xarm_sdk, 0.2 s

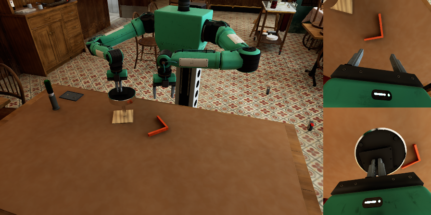R 551 -170 211, 0 1 -100, -57 82 0, 7. L 544 124 255, 1 -3 -100, -60 80 -3, 82. Base. Camera 1378 573 864, -71 -39 -59, -48 88 0
right.set_servo_cartesian([551.0, -170.0, 210.9, 179.7, 0.3, -145.5])
right.set_gripper_position(53)
left.set_servo_cartesian([543.8, 124.2, 254.8, -178.2, -0.3, -143.0])
left.set_gripper_position(634)
base.move(0.0, 0.0, 0.0)

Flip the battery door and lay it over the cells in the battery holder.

right.set_servo_cartesian([547.9, -169.4, 205.4, 180.5, -0.1, -145.6])
right.set_gripper_position(0)
left.set_servo_cartesian([540.2, 126.5, 251.8, -179.9, 0.2, -142.9])
base.move(0.1, 0.3, 0.0)
